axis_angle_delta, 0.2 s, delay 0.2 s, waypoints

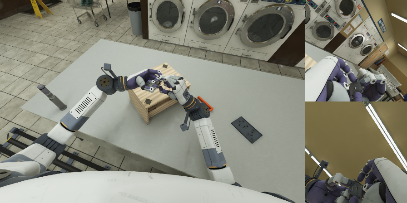R 478 15 349, 45 89 1, -12 5 99, 20, tips 16 23 106, 17 71 107, 6 44 70, -10 40 62, -20 39 56. L 469 3 350, -44 -90 -4, -89 44 -11, 12, tips 17 -28 106, 17 -66 108, 6 -44 67, -10 -42 60, -21 -41 54. Base. Camera 123 6 713, 58 5 -81, 9 -100 0

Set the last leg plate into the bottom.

right position: 0.0 0.0 0.0; gripper: 1.2; thumb: 0.1 0.5 -0.1; index: 0.1 -0.6 -0.1; middle: 0.0 0.0 0.0; ring: 0.0 0.0 0.0; little: 0.0 0.0 -0.1
left gripper: 1.0; thumb: 0.0 -0.1 0.0; index: 0.0 0.2 -0.1; middle: 0.0 0.0 -0.1; little: 0.0 0.1 0.0
base: 0.0 0.0 0.0
